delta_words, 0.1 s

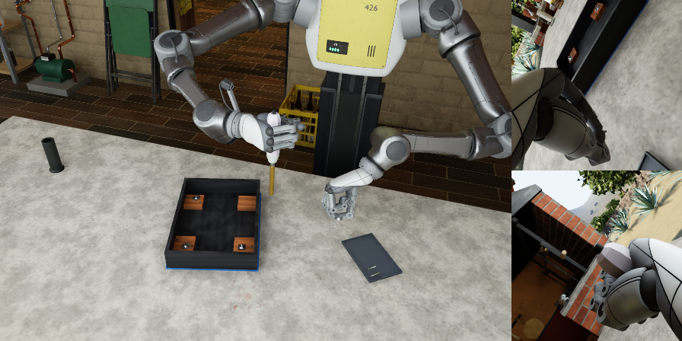R 111 483 826, 99 -5 11, 11 -3 -99, 0, tips 23 66 114, 22 45 69, 6 44 69, -11 40 64. L 219 776 843, -5 93 -36, 100 1 -10, 0, tips 19 -45 122, 20 -57 123, 7 -48 71, -11 -45 63. Base. Camera 863, 0 59 81, 100 0 0

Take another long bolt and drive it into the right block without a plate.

R right 47 up 6 away 13 ccw 4t501503498i501506494m500504496r500507493 L left 10 down 4 away 4 tipnear 12 ccw 1 tipleft 1t500496499i501503499m500500500r500500500 B500500500
